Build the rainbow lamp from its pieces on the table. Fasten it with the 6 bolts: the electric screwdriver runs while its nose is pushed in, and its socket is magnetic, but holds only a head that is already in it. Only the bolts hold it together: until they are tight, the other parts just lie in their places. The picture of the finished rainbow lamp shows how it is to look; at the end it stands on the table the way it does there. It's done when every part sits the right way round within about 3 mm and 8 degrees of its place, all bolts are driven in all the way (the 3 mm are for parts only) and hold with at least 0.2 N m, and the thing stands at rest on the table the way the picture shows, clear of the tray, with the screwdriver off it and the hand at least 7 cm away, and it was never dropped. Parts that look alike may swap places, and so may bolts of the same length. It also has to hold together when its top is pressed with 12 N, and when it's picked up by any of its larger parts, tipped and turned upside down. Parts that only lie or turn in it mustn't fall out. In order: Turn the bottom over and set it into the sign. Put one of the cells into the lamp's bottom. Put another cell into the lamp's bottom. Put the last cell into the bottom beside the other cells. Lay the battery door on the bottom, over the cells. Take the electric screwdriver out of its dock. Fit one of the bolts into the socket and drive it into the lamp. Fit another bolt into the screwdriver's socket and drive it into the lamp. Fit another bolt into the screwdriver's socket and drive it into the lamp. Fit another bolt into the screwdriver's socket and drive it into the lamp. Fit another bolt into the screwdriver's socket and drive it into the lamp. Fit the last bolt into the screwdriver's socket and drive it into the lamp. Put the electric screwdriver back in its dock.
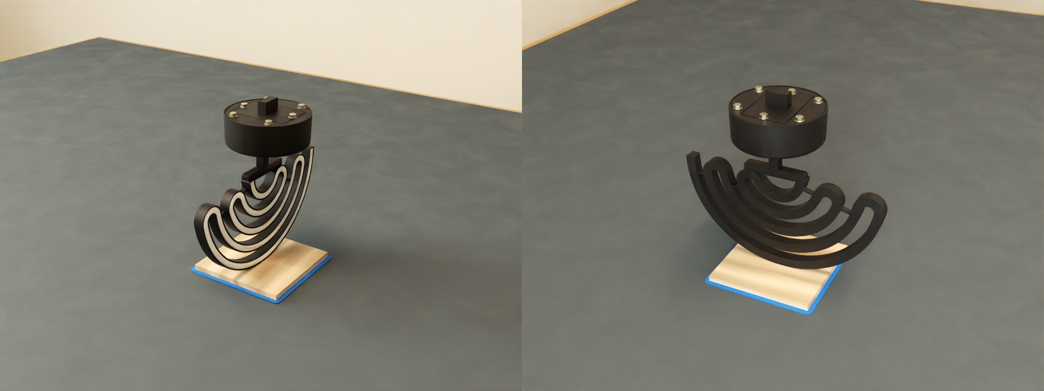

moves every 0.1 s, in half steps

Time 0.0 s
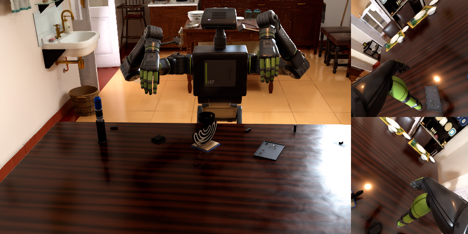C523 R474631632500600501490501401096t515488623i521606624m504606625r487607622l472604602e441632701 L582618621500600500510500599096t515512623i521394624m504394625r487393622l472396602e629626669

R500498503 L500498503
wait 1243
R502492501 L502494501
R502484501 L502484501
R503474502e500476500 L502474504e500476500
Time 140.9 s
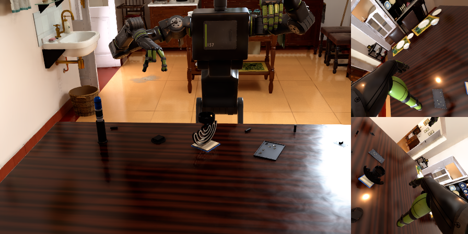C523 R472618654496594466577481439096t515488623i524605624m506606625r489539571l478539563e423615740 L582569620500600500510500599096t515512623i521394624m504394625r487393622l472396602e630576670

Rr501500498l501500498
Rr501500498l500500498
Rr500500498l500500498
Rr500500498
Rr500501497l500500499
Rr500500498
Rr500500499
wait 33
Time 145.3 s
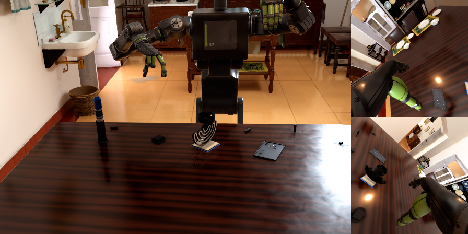C523 R472626652498595470577482438095t515491624i524600625m506603625r490540566l479539560e424617740 L582569620500600500510500599096t515512623i521394624m504394625r487393622l472396602e630576670

R502578487512498496500t500513501i500486501m500488500
R502590490514500498500t500513500i500489500m500488500
R502596494514500498500t500512500i500489500m500488500
R503598500514500498500t500512500i500491500m500488500
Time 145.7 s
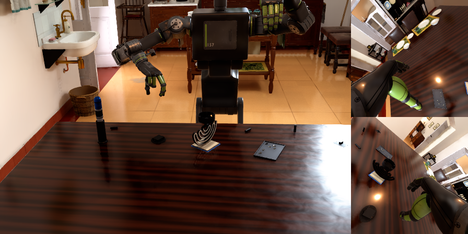C523 R472647650501598480576487437062t515508624i524584626m506587625r490540566l479539560e426624740 L582569620500600500510500599096t515512623i521394624m504394625r487393622l472396602e630576670

R503598502513500499500t500506500i500496500m500495500
R503596509513500499500t500504500i500498500m500495500
R504598515513500499500t500508499i500495499m500496499r500501499l500500499
R502596521512500501500t501518498i499490499m500491498r500500497l501500497
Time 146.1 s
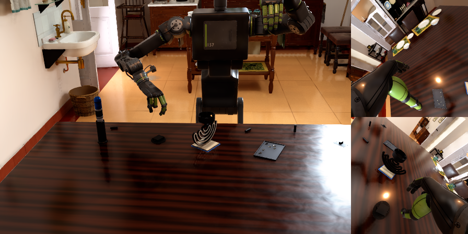C523 R472669652502600491576492436048t515516624i524578625m506580625r490540566l479539559e429631741 L582569620500600500510500599096t515512623i521394624m504394625r487393622l472396602e630576670

R506594523512500501500t502524496i499488499m500489498
R506590523510500502500t500494501i500504501m500502501r500500501l500500501
R505580521509500501500i501508501l500500502
R502562518506500502500
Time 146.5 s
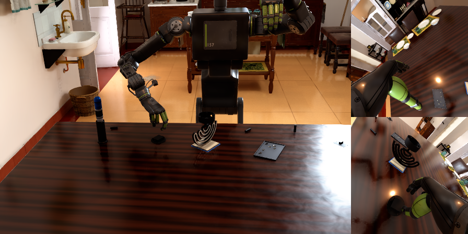C523 R473689657501600498576498436047t515517625i524579626m506579625r490540566l479539559e432636744 L582569620500600500510500599096t515512623i521394624m504394625r487393622l472396602e630576670

R502546514505498503500
R503528509
R501514506500500500500
R500504503
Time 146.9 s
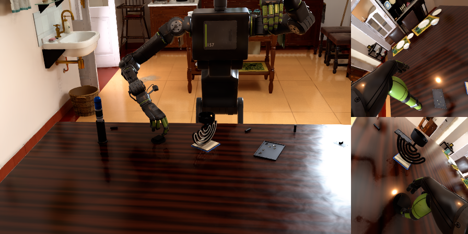C523 R473695659500600500577500436052t515513625i524580626m506580625r490540566l479539559e434639745 L582569620500600500510500599096t515512623i521394624m504394625r487393622l472396602e630576670

hold
hold
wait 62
R502502501
R500512500
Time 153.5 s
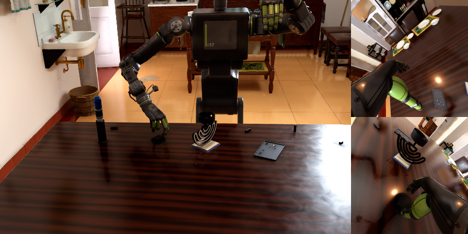C523 R473696659500600500577499436052t515513625i524580626m506580625r490540566l479539559e434639745 L582569620500600500510500599096t515512623i521394624m504394625r487393622l472396602e630576670

R499520502502500501500
R499522502
R500520500
R502516501
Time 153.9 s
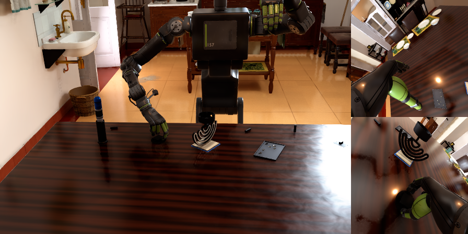C523 R472701659500600501577500436052t515513625i524580626m506580625r490540566l479539559e435641744 L582569620500600500510500599096t515512623i521394624m504394625r487393622l472396602e630576670

R500510503
R500506503
hold
hold
Rt500502500i500499500m500499500
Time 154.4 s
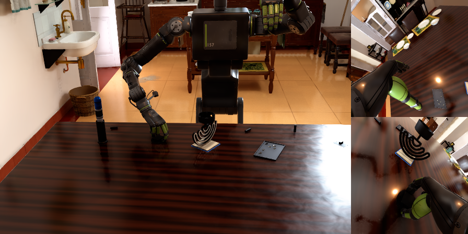C523 R472702659500600500577500436052t515513625i524580626m506580625r490540566l479539559e436642744 L582569620500600500510500599096t515512623i521394624m504394625r487393622l472396602e630576670

Rt500507499i499497499m500497499r500500499
Rt500511499i499495499m500495499r500500497l500500498
Rt500511498i499495499m500495499l501500497
Rt500506499r500500497
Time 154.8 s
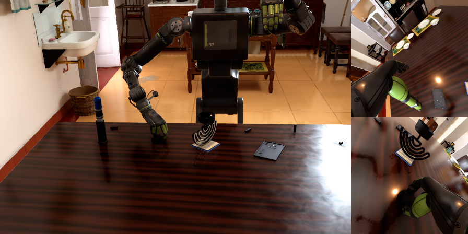C523 R472702659500600501577500436036t515524623i523575625m506575624r491540564l479539557e436642744 L582569620500600500510500599096t515512623i521394624m504394625r487393622l472396602e630576670

R502498501t500506499i500496500m500496500r500500497l501501497
Ri500496500m500496500
Rt500505500i500496500r499500497l500500498
Rt500506500i500495500m500496500r499500497l500500498
Rt501506499l500500498
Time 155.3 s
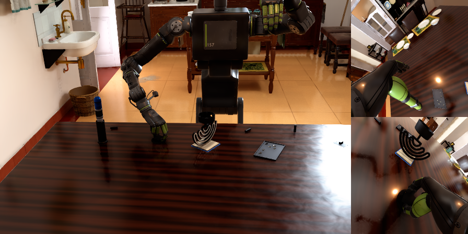C523 R472702659500600500577500436032t515525624i523573625m506573625r490540560l479539554e436642744 L582569620500600500510500599096t515512623i521394624m504394625r487393622l472396602e630576670

Rt501507498i500495499m500495499r500501497l500501498
Rt501508498i500495499m500495499l500501498
hold
R500492503r500501499l500501499
R502484504
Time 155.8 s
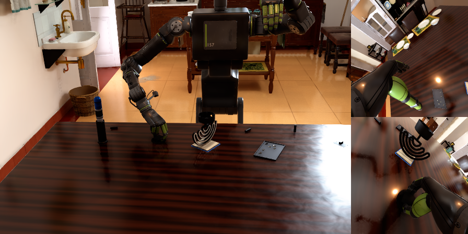C523 R472702659500600501577500436031t515525624i524572625m506572625r490541557l478541551e436641744 L582569620500600500510500599096t515512623i521394624m504394625r487393622l472396602e630576670

R502474501r500501499l500501499
R502470501r500501499
R502474501
R502482501r499501499
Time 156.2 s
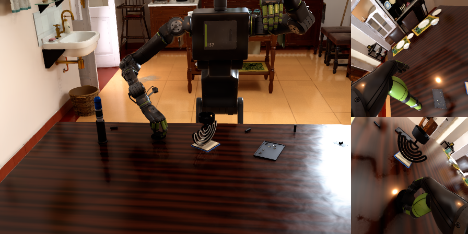C523 R472697659500600501577500436031t515525624i524572625m506572625r490542556l478542551e434639744 L582569620500600500510500599096t515512623i521394624m504394625r487393622l472396602e630576670

hold
hold
hold
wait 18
Rt501509499
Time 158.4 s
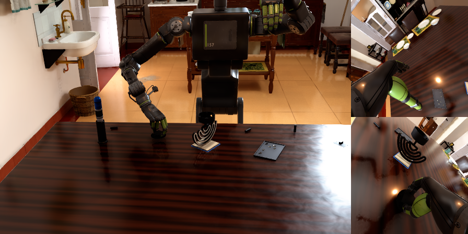C523 R472696659500600501577500436031t515525624i524572625m506572625r489543556l478542550e434639744 L582569620500600500510500599096t515512623i521394624m504394625r487393622l472396602e630576670

hold
hold
hold
Rt501509498
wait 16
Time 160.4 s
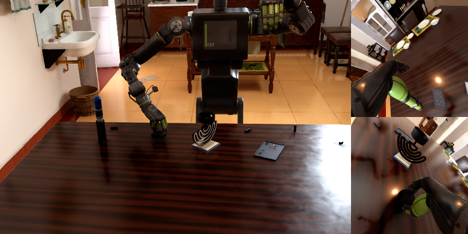C523 R472696659500600501577500436031t516525624i524572625m506572625r489543556l478542550e434639744 L582569620500600500510500599096t515512623i521394624m504394625r487393622l472396602e630576670

Ri499495500
hold
hold
hold
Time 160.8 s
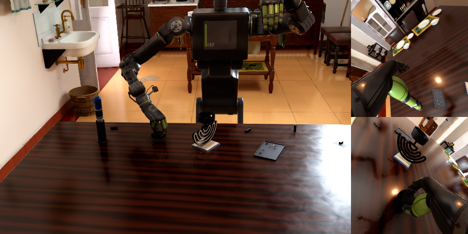C523 R472696659500600501577500436031t516525624i523572626m506572625r489543556l478542550e434639744 L582569620500600500510500599096t515512623i521394624m504394625r487393622l472396602e630576670

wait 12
Li498500500m500513500r500505501
Li496500500m500539491r500528499l501515506
Li495500500m501557468r501560478l505546502
Lm502547453r502560452l507564478
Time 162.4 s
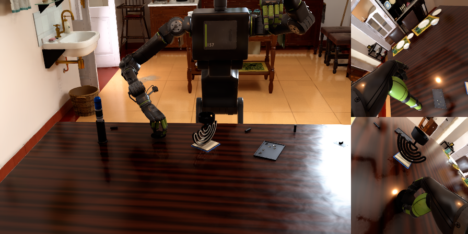C523 R472696659500600501577500436031t516525624i523572626m506572625r489543556l478542550e434639744 L582569620500600500510500599078t515512623i517395624m505443607r486439613l474427609e630576670

Rt500509498 Li498500500m502524459r504536447l506549454
Ll503521458
Ll500500478
Ll500498493
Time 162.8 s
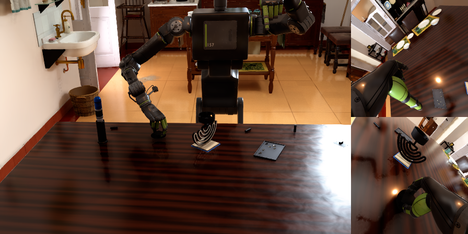C523 R472696659500600501577500436031t516525624i523572626m506572625r489543556l478542550e434639744 L582569620500600500510500599072t515512623i516395624m506456575r490460567l478461563e630576670

Lm500500499r500500499
Ll501500498
hold
hold
Ll500500499
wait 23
R506492502501502498500 L500504503500502503500
R517476500507508490500 L496524499503512507500e514520500
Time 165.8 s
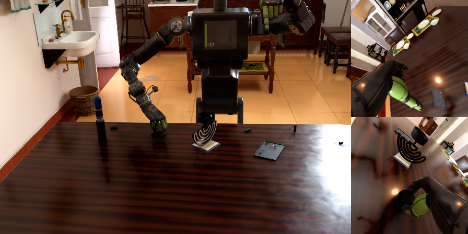C523 R473696659501600501576500436031t515525624i523572626m506572625r489543556l478542550e434639744 L581569620499600500511500599072t515512623i516395624m506456574r490460566l478461560e630576670

R527460499514514483500 L493548495505520513500t500492501i499507501e531534505
R540448499520520478500 L492566494506528519500t500488501i499511501e545548509
R547442499525524474500 L490578498506532526500t500486501i500512501
R553436498531528470500 L488588504508534535500t500489497i500513493e545588512
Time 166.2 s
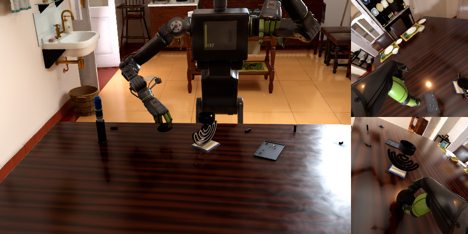C523 R481685659518597514566499425031t515525624i523572626m506572625r489543556l478542550e435639741 L578583619486599506531499595055t515501624i515405625m506456574r490460566l478461560e638587671

R556436497532528468500 L489592509507536539500t500489491i500513487
R558436497533528467500t501509498 L492588519505534542500t501487483i501513483
R557438496534528468500 L496582527504528547500i501510488
R555438494538526470500 L503574534502522550500t501489490i502510495
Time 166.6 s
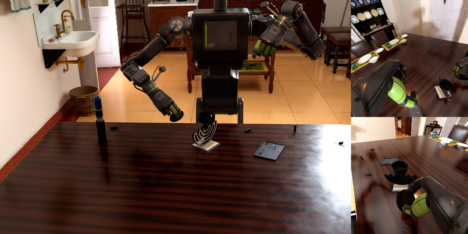C523 R494671658546583531549505413031t516525624i523572626m506572625r489543556l478542550e437641735 L575603623459590517553508585031t517486610i516423609m506456574r490460566l478461560e648610678

R553438493539524469500 L510566538501516552500t500489496i501509499
R553438493539522469500 L516556543502508553500i501505500
R553440493541522470500 L519548543502502550500t500498500i500504500
R555442492542520471500 L515542537502496543500t500501500
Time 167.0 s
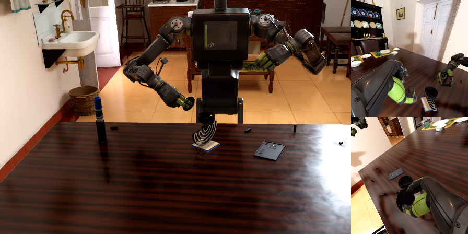C523 R507656657569558542536523410031t516525624i523572626m506572625r489543556l478542550e441642728 L577615632429567521551529581017t517476606i517431608m506456574r490460566l478461560e657631695

R553444491544518472500 L510534531502494536500t500501500i500501500
R548444490545516473500 L503526524502494526500i500501500
R547446489544514475500 L497520515501496516500t500497499i500504498m500500499r500500499
R550448488546514476500 L494512508t500493498i501508497m500500497r500500497l501500497
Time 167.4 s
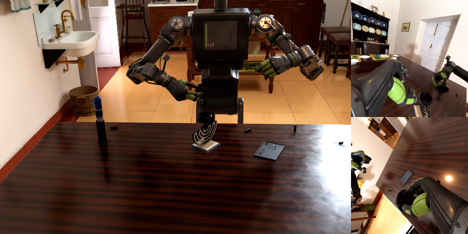C523 R519643654584527548532546417031t516525624i523572626m506572625r489543556l478542550e446643721 L577621637416551518540538583017t517476606i517433608m506456574r490460566l478461559e659642707

R548452490548512477500 L492506504t501500500i500499500m500501500r500500499l501500500
R546454490548510477500 L495502504t500500501m500500501r500500501l500500501
R545456492549508478500
R545458492549506478500
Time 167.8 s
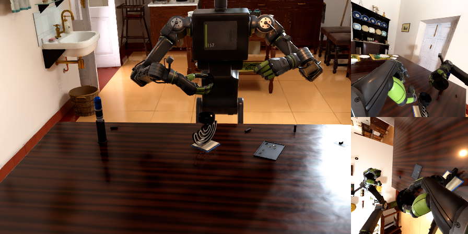C523 R530632652589494545537568436031t516525624i523572626m506572625r489543556l478542550e452644714 L576622637416551518541538583015t517474606i517432607m506457574r490460566l479461560e658642707

R544460489551504479500
R542464488551502482500
R541470490550500484500
R542476493552498485500
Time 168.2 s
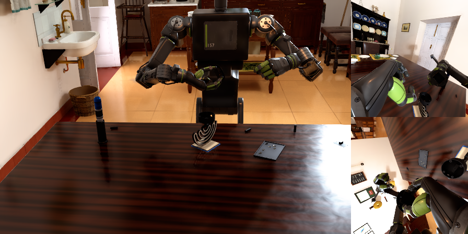C523 R540623648587465535547581465031t516525624i523572626m506572625r489543556l478542550e459645708 L576622637416551518541538583015t517474607i517432607m506456574r490460566l478461560e658642707

R541480494552496485500
R541482494552494488500
R541486494551490489500
R539490496551488489500
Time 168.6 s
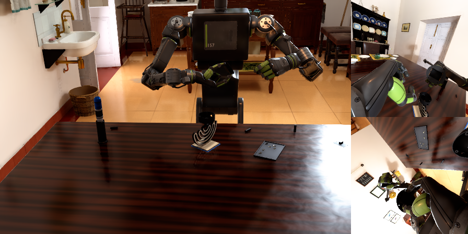C523 R549619646581445521556583502031t516525624i523572626m506572625r489543556l478542550e466645704 L576622637416551518541538583015t517474607i517432607m506456574r490460566l478461560e658642707

R539494500552488492500
R538498502551486494500
R538504502551482494500
R537508504549480495500
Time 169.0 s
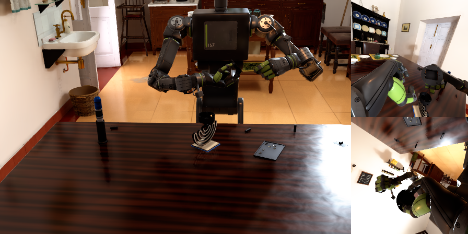C523 R558618645576435505558571540031t516525624i523572626m506572625r489543556l478542550e474646700 L577622637416551518541538583015t517474607i517432607m506456574r490460566l478461560e658642707

R535512505547478499500
R534518507547478499500
R533522508543478498500
R528520509534482500500
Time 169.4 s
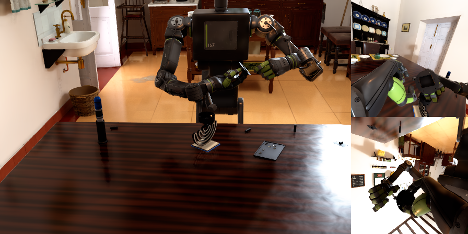C523 R566623645575434495549550572031t516525624i523572626m506572625r489543556l478542550e483647698 L577622637416551518541538583015t517474607i517432607m506456574r490460566l478461560e658642707

R521516508526486501500e523492492
R513512506518490503500
R505506506512492501500
hold
